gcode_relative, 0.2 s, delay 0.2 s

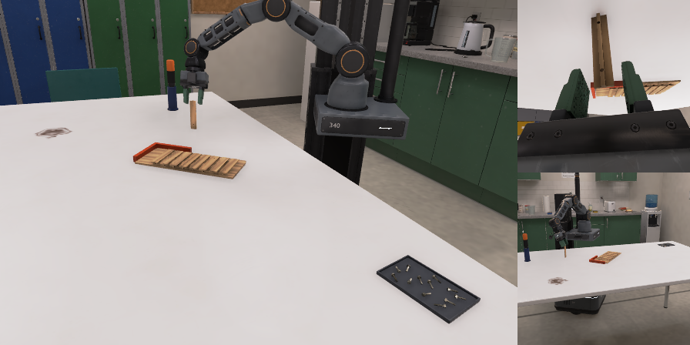R 67 -566 109, 39 0 -92, 0 100 0, 42. Base. Camera 1481 -216 469, -91 -6 -41, -8 100 3

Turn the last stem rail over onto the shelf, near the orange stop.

G91 G1 X7.6 Y0.5 Z-1.6 A0.0 B13.1 C0.0 S41.7
